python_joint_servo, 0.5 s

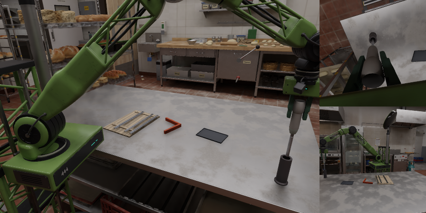R joints -11 44 77 0 60 -67, 971 179 274, 0 -1 -100, -98 20 0, 34. Torso joints 622. Base. Camera 699 -580 601, -25 89 -38, 97 26 -3
arm.servo_j([-0.197, 0.760, 1.344, -0.006, 1.039, -1.169])
arm.gripper.move(0.034)
torso.move(0.622)
base.move(0.000, 0.000, 0.000)

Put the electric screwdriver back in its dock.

arm.servo_j([-0.197, 0.783, 1.372, -0.006, 0.989, -1.169])
arm.gripper.move(0.010)
